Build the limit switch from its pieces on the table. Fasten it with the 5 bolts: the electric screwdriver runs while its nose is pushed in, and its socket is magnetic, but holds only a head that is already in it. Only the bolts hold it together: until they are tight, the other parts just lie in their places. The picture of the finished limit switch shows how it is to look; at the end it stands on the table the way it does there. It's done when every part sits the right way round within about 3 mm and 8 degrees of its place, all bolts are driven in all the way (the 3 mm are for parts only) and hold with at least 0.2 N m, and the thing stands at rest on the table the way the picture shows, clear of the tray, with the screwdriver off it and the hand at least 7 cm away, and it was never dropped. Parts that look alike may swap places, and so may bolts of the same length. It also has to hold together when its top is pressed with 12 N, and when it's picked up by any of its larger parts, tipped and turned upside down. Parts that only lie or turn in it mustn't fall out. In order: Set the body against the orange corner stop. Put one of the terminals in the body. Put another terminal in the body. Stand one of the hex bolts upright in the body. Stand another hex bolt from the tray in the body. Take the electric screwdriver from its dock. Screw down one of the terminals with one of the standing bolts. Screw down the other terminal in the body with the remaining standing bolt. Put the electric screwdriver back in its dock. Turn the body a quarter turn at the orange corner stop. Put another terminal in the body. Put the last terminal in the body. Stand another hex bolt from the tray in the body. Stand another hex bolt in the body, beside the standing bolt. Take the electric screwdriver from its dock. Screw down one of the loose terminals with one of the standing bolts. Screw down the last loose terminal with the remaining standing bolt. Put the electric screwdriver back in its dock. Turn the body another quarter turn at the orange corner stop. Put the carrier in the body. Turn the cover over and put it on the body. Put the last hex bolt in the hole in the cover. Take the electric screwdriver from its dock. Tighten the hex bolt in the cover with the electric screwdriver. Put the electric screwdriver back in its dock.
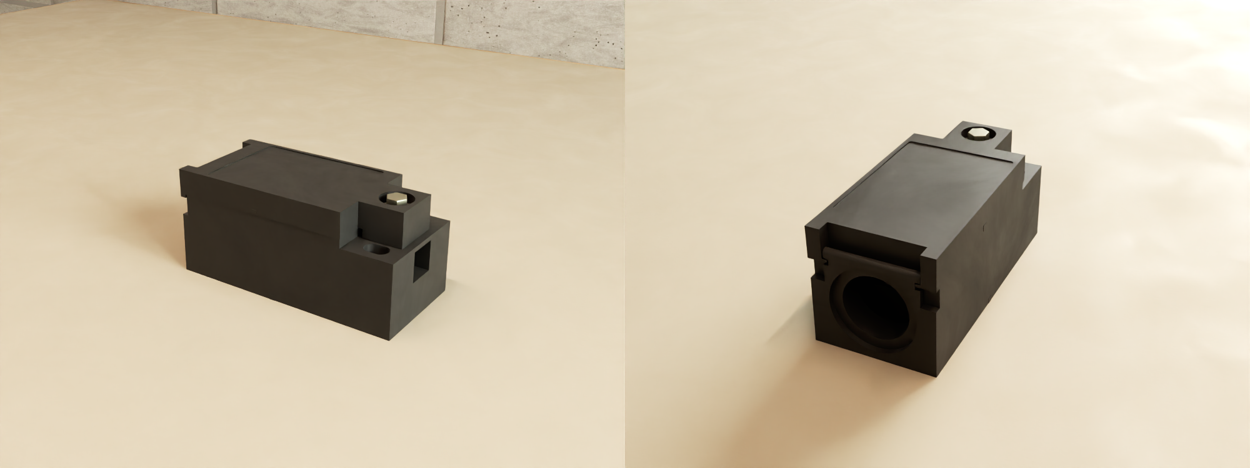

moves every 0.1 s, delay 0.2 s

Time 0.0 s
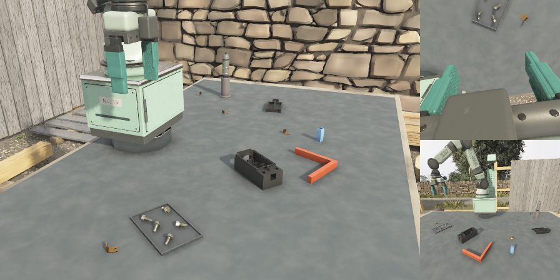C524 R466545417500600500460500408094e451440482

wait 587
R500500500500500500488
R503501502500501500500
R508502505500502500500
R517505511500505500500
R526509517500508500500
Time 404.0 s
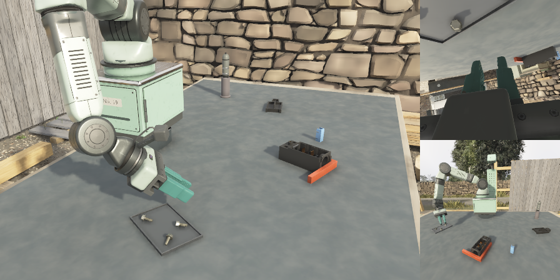C524 R488603413575564519482491598022e433490432

R492513489496506492500
R502512496
R506509500
R503504501500500500500
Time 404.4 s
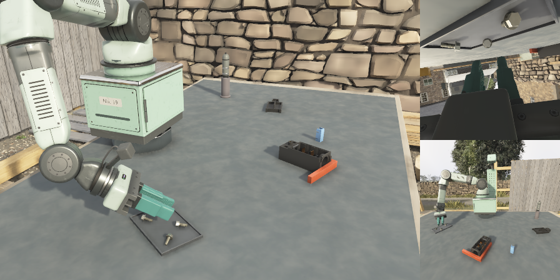C524 R481608406585553507492500600022e417502432

hold
R500500500
hold
hold
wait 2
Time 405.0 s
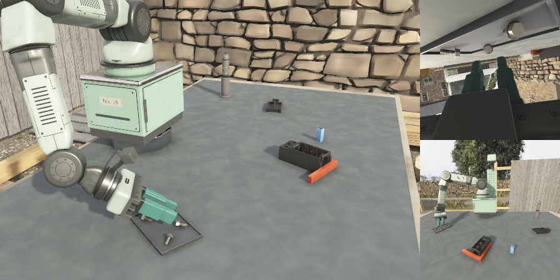C524 R482610407585553507492500600022e417504431

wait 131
R501501500500501499500
R503504500500502498500
R505507501501503498500
R506509501501503499500
R506509500500503499500
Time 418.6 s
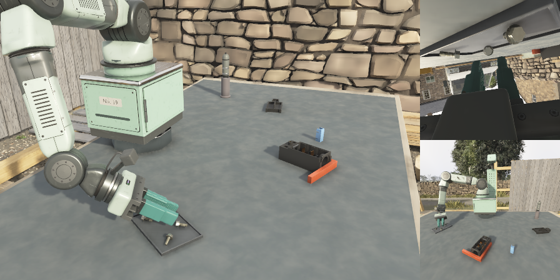C524 R483611407586551505494500600022e416506431

R505507500
R503504500e497506500
R502502500
hold
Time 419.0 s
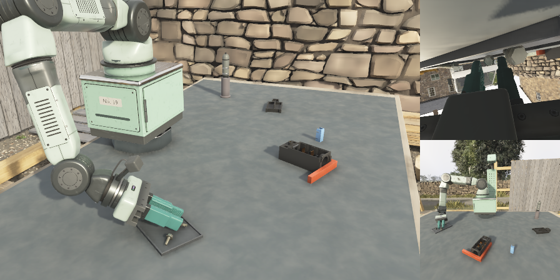C524 R485615407587550503497499600022e415510430

hold
R500500500500500500487
hold
hold
hold
